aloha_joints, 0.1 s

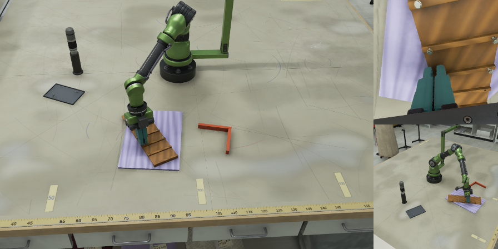R joints -4 46 -38 94 35 57 -97, 475 -159 35, 21 8 -97, -42 91 -1, 6. Camera 1506 -97 1079, -73 7 -68, 8 100 2
[-0.078, 0.797, -0.666, 1.634, 0.605, 0.992, -1.692, 0.06]

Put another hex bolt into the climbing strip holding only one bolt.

[-0.074, 0.801, -0.662, 1.638, 0.611, 0.986, -1.697, 0.04]
